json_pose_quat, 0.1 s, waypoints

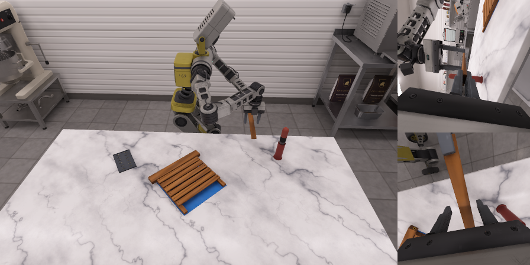R 350 -352 150, 0 0 -100, 100 0 0, 58. L 351 -237 138, 0 -100 0, 9 0 -100, 7. Base. Camera 144 -1433 987, -7 75 -65, 100 8 -1
{"right": {"position": [0.350, -0.352, 0.150], "rotation": [0.001, 0.706, 0.708, 0.000], "gripper": 0.058}, "left": {"position": [0.351, -0.237, 0.138], "rotation": [0.032, 0.031, 0.706, -0.707], "gripper": 0.007}, "base": [0.000, 0.000, 0.000]}

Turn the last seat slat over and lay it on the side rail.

{"right": {"position": [0.351, -0.350, 0.151], "rotation": [0.001, 0.708, 0.706, 0.002]}, "left": {"rotation": [0.216, 0.215, 0.673, -0.674], "gripper": 0.006}}
